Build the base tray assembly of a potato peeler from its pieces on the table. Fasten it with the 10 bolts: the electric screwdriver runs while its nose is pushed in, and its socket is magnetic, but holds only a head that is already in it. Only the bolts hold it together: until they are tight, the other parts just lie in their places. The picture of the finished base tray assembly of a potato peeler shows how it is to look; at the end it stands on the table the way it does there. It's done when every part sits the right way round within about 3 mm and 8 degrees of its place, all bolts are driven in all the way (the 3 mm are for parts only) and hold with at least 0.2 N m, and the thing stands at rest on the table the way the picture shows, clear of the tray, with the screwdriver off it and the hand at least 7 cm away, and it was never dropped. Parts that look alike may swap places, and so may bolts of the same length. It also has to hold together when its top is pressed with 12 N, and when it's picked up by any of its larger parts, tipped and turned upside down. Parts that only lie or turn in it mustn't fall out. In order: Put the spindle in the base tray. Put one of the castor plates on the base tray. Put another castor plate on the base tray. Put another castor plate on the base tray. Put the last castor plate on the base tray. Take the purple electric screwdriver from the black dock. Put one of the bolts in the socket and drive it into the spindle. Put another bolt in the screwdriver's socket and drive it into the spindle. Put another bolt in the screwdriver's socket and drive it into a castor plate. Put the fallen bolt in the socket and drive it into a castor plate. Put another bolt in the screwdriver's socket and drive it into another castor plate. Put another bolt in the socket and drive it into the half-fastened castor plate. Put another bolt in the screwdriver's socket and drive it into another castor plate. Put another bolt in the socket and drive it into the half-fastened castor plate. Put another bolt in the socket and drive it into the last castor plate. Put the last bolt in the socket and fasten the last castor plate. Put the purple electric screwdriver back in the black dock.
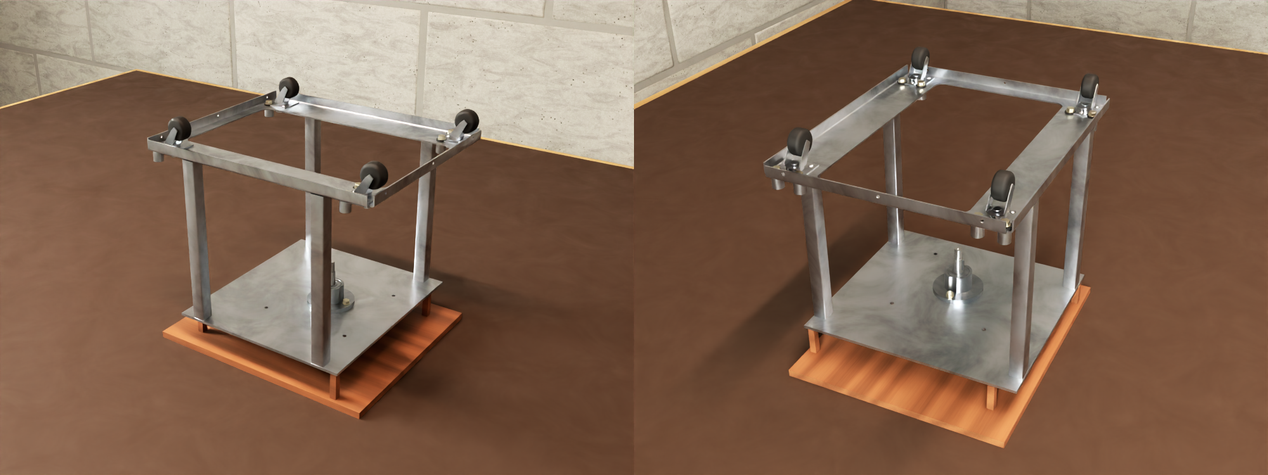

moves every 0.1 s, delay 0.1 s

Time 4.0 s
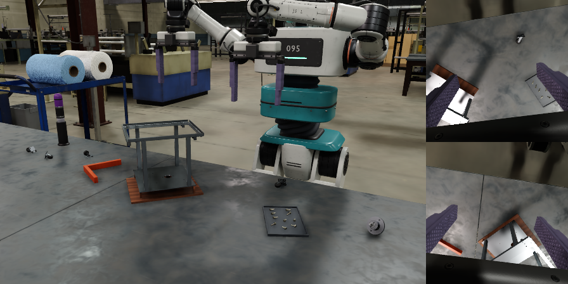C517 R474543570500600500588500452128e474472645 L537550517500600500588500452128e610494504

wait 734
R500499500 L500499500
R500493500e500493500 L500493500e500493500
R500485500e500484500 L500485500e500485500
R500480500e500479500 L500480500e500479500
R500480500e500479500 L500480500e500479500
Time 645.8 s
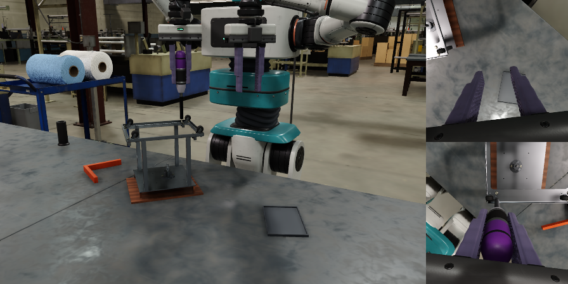C517 R480538537500600500401500484032e436444592 L530539499500600500596500527044e599489477

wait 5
R501500501
R501501501
R501502501
R500502500
hold
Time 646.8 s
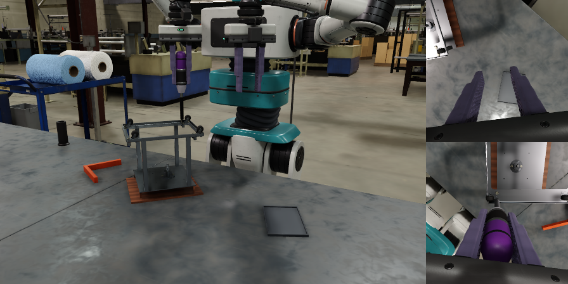C517 R480539537499600500401499484032e436444591 L530539499500600500596500527044e599489477

hold
hold
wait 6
R500501500
R499504500
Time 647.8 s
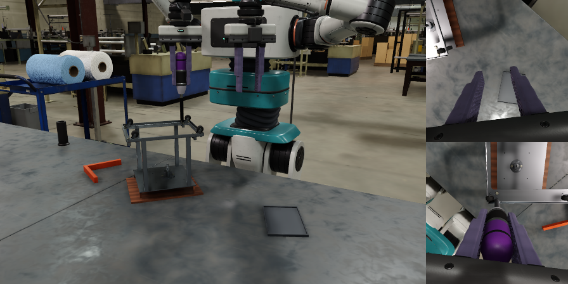C517 R480539537500600500401500484032e436444591 L530539499500600500596500527044e599489477

R499505500
R500505500
R500506500
R500506500
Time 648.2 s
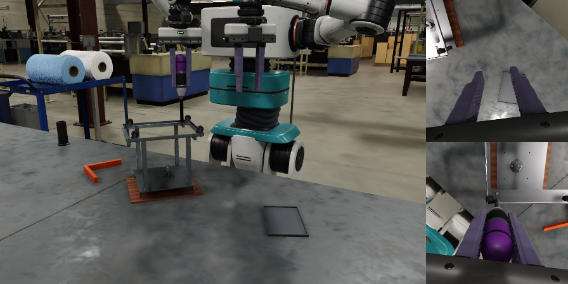C517 R480541537500600500401500484032e436445591 L530539499500600500596500527044e599489477

hold
R499505500
hold
R500505500
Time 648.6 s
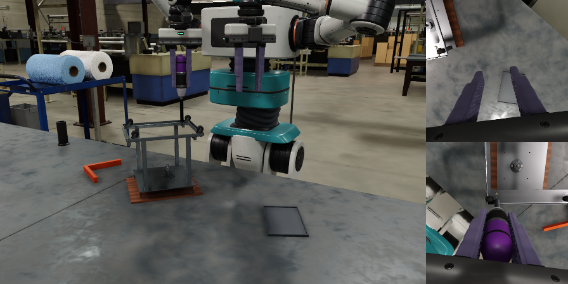C517 R480541537500600500401500484032e436445590 L530539499500600500596500527044e599489477

hold
hold
hold
hold
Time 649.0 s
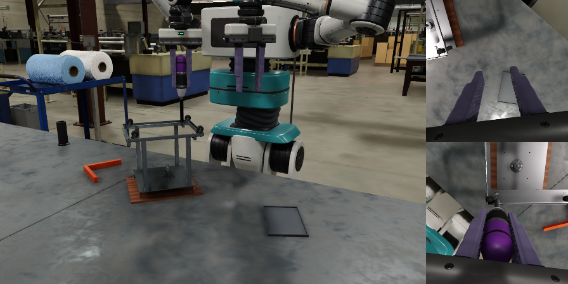C517 R480541537499600500401499484032e436445590 L530539499500600500596500527044e599489477

hold
hold
R499505500
hold
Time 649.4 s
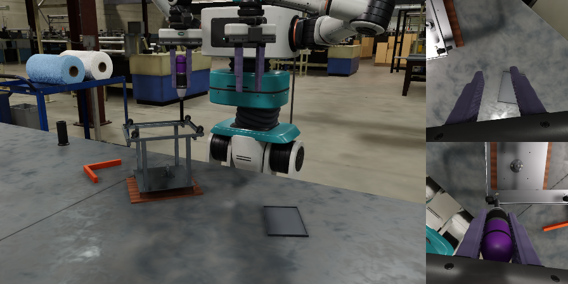C517 R480541537499600500401499484032e436445590 L530539499500600500596500527044e599489477

hold
hold
hold
R499505501
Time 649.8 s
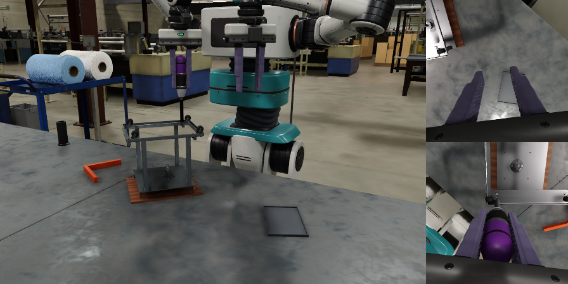C517 R480541537500600500401500484032e436445590 L530539499500600500596500527044e599489477

hold
R500505500
hold
hold
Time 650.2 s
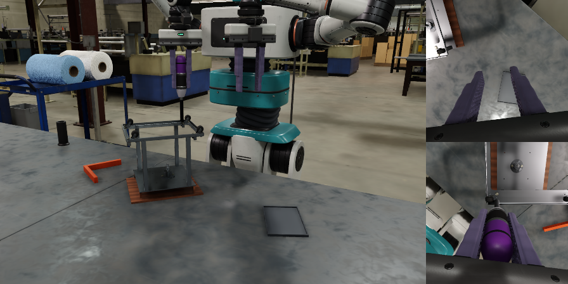C517 R480542537499600500401499484032e436445590 L530539499500600500596500527044e599489477

hold
hold
R499505501
hold
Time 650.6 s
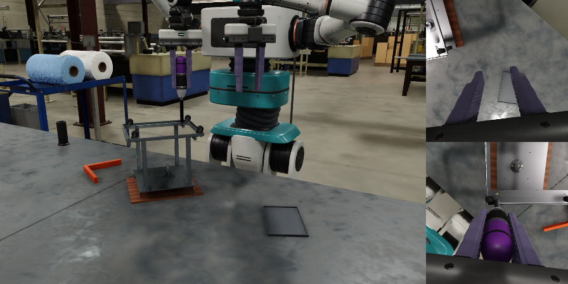C517 R480542537499600500401499484032e436445590 L530539499500600500596500527044e599489477

R499505500
hold
hold
hold
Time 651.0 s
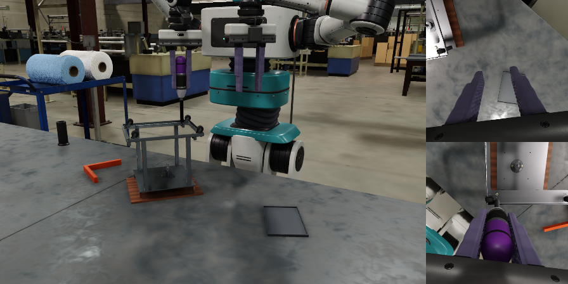C517 R480542537500600500401500484032e436445590 L530539499500600500596500527044e599489477

hold
R500505501
hold
hold
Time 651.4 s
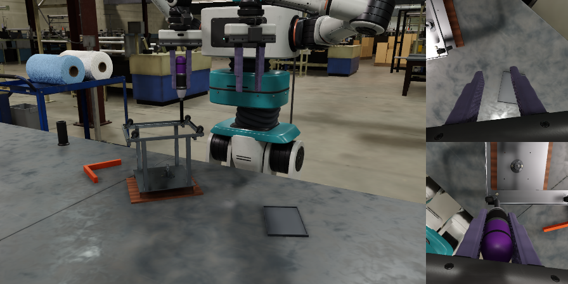C517 R480542537499600500401499484032e436445590 L530539499500600500596500527044e599489477

R500505500
hold
hold
hold
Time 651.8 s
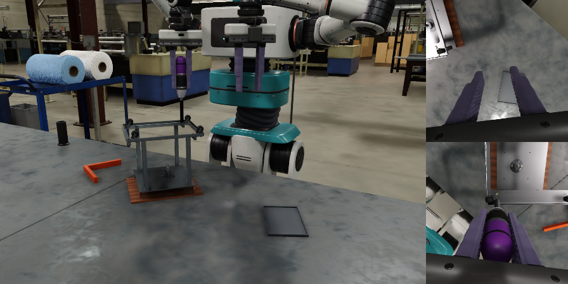C517 R480542537499600500401499484032e436445590 L530539499500600500596500527044e599489477

hold
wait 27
R500501500
R499497500
R499493500
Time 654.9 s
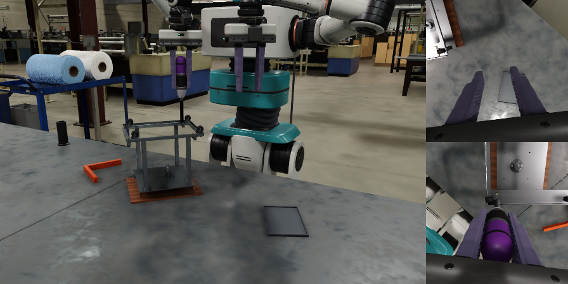C517 R480542537499600500401499484032e436445590 L530539499500600500596500527044e599489477

R500489500
R500482501
R500480501e503495510
R497477501 Le501496501
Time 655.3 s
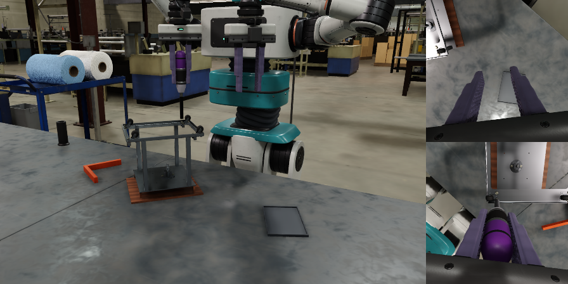C517 R480537537500600500401500484032e436444592 L530539499500600500596500527044e599489477

R492475501
R482481502
R470489504
R460494507e474521521
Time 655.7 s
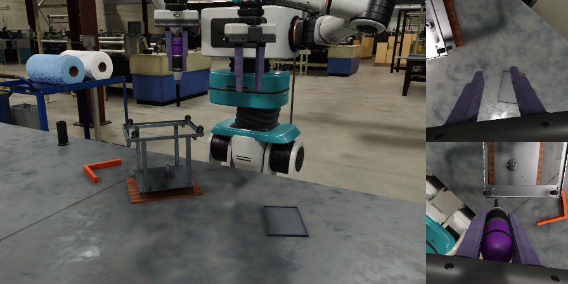C517 R476527537500600500401500484032e434444598 L530539499500600500596500527044e600488477

R454495509
R451497510
R452496511e478527523
R452496510
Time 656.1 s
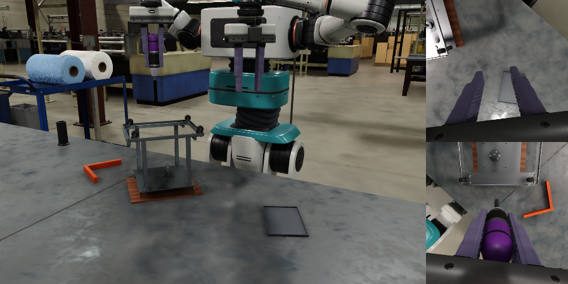C517 R456525541500600500401500484032e424453609 L530539499500600500596500527044e600488477

R452497508
R459497506
R467497504
R477497502
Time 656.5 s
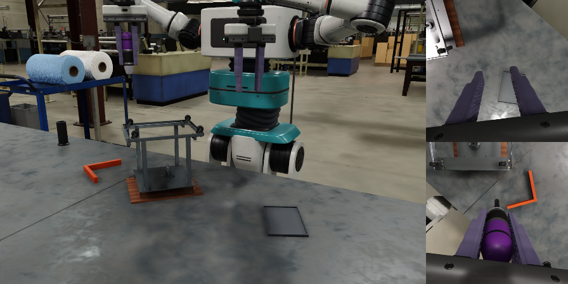C517 R434524545500600500401500484032e416465618 L530539499500600500596500527044e600488477

R487498502
R494499501
R497499500
hold
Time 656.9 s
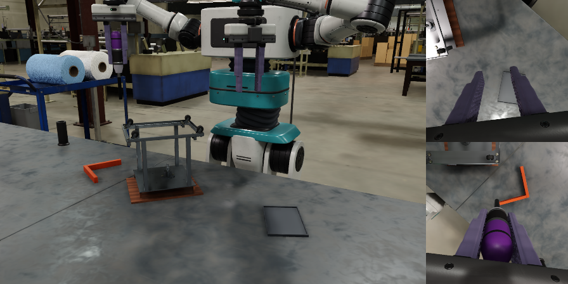C517 R429524546500600500401500484032e416466619 L530539499500600500596500527044e600488477

hold
R500498500
hold
hold
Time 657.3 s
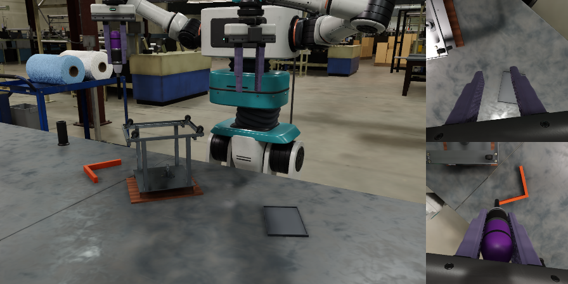C517 R428523545500600500401500484032e416466619 L530539499500600500596500527044e600488477

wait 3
R501499498 L502500500500499500500 B498500507
R504499493500498500500e503494493 L506500499500498500500 B493500520
R508499485500496500500 L513500498500496500500 B488500534
R512498480500495500500 L519500499500495500500 B484499546
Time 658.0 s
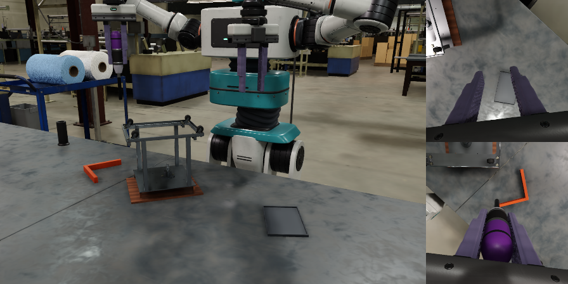C517 R431524542500600500402500480032e416465616 L534539500500600500595500531044e604488480

R513499480500495500500 L520500499499495500500 B481499557
R512499482500495500500 L518500500500495500500 B478499565
R512499486499496500500 L515500502500496500500 B477499569
R509498491499497500500 L511500503500497500500 B476498570
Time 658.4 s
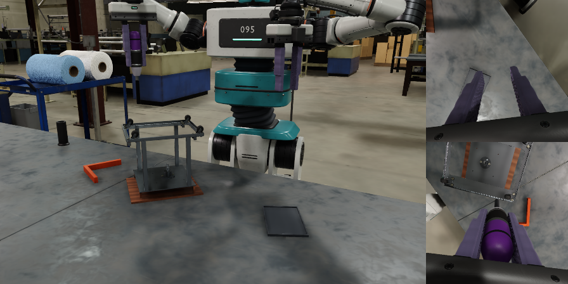C517 R451524523500600501410501457032e422461592 L561539507500600500584500554044e634489503

R504499496 B477498568
R499499500 L499499500 B479499563
R495499503499501500500 L495500498500501500500 B482499554
R490499507500503500500 L491500496500503500500 B486499543
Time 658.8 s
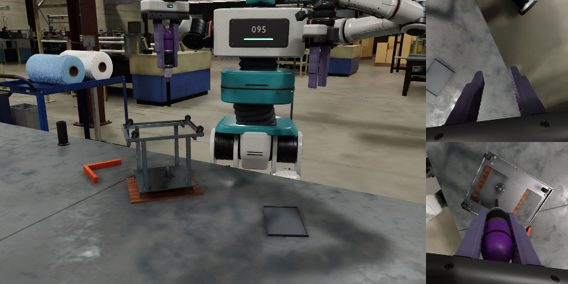C517 R475523513500600500422500437032e431461574 L586539524499600500569501572044e658489535

R484500511500504500500 L487500495500504499500 B490499531
R480500512500505500500e487504517 L484500494500505499500 B495500516
R479500514500506500500 L481501492500506500500 B495500500
R478499517501506500500 L479501491500506500500 B486501482
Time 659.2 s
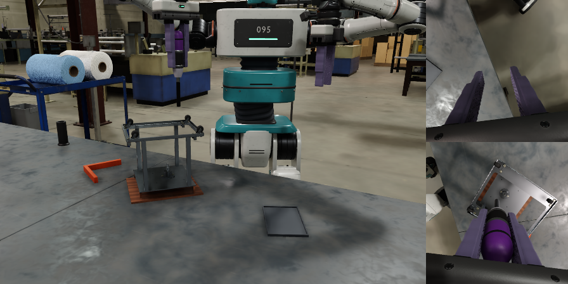C517 R479523515500600500425500434032e431462572 L589539530500600500566500575044e661489546

R475499521501507500500 L477499493500507500500 B472501465
R474498524499508500500 L475498496499508500500 B460502451
R477498524499507500500 L476498498499507500500 B452502442
R484498519500505500500 L481499498500505500500 B449503438
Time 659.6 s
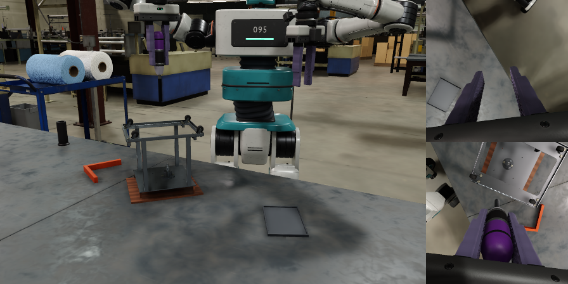C517 R460524542500600500413500450032e421468605 L571539534500600500580500560044e644488541

R491498511 L490500499500503501500 B451503441
R499498502 L499500500 B458502450
R507499492501498501500 L508501499499498501500 B470501463
R512500482501496501500 L515501497500495500500 B484500479
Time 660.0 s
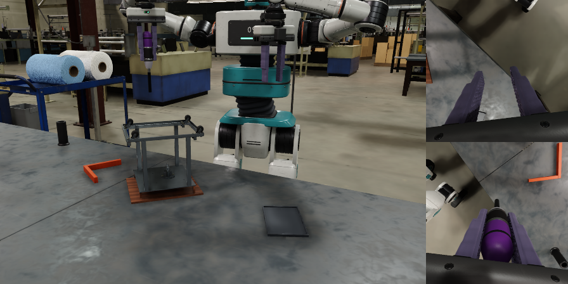C517 R446523587500600499404500471032e421473655 L553538554500600500592500540044e626488545

R514500475501495500500e508482479 L520501496501494500500 B500500490
R511499479501496500500 L517501497501496500500 B515500485
R503500493 L505501497500499500500 B528500470
R493501509499502499500 L490501499500503499500 B539498453
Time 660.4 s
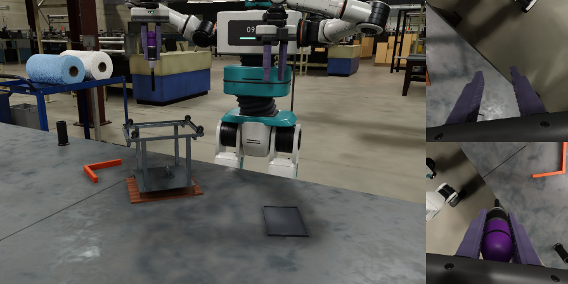C517 R449523587499600501404499471032e425466656 L556538555499600500591501541044e628489545

R488500519499505499500 L481500501500505499500e483495497 B548497442
R489500520500506499500 L481500502500505499500 B553497436
R495499515501504500500 L488500501500504500500 B554497435
R500499508501502500500 L495501501 B550497438
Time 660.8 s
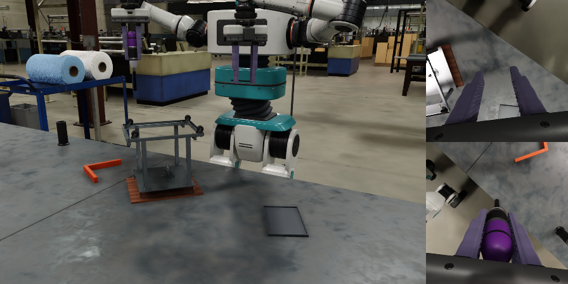C517 R428524593500600500400500493032e418471667 L525539539500600500598500520044e595487515

R501498500500500500500 L500500501 B543497446
R501498493500498500500 L506499500500498501500 B533498459
R503498485500496501500 L513499497500496501500 B521499475
R506498477500494501500 L519500494500494500500 B508500491
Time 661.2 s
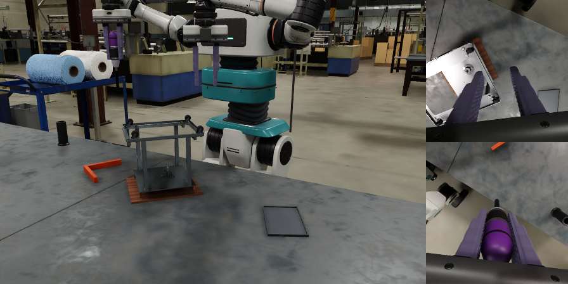C517 R412524598501600500400501510032e414471672 L498539528500600500600500503044e563488493

R507498475500494501500 L521499493500494500500
R505498480500495500500 L517499495500495501500
R502498488 L509500497
R500500495499499500500 L502500499500499499500
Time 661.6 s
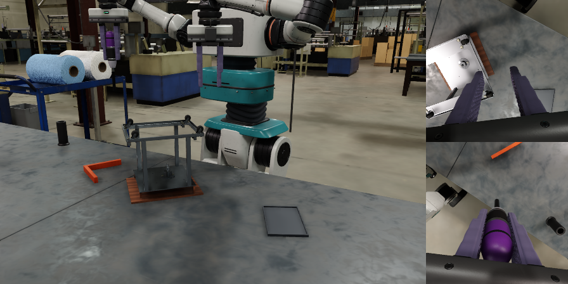C517 R413523588500600501400500503032e413466662 L503539524499600500600501509044e568488490

hold
hold
L501500500
hold
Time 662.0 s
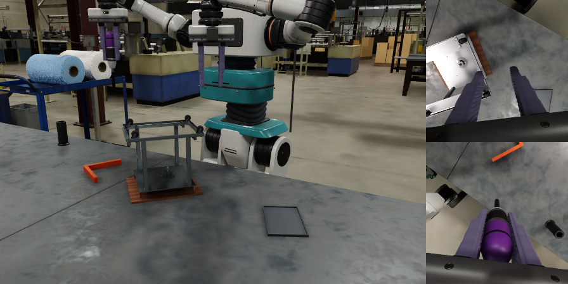C517 R413524587500600500400500502032e413466662 L504539524500600500599500510044e569488490

R500499500
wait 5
R496500502
R491502505500501500500
R482506510500503500500
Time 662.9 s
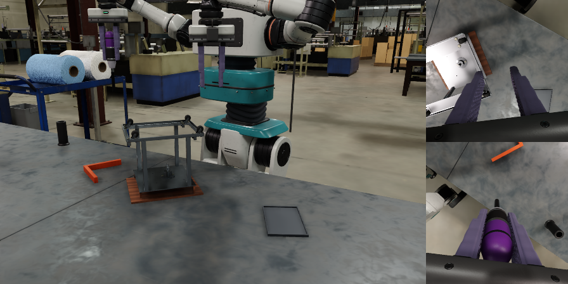C517 R412524587500600500400500502032e413466662 L504539524500600500599500510044e569488490

R472509515500504500500
R465511519500505500500
R460513521500506500500
R459514523500506501500e500514514
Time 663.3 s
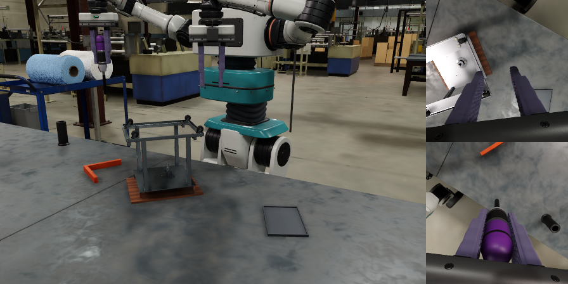C517 R398529595501600500400501509032e411474669 L504539524500600500599500510044e569488490

R459514523500506501500
R459513523500506501500e497517509
R460515523500506501500
R460515522500506501500
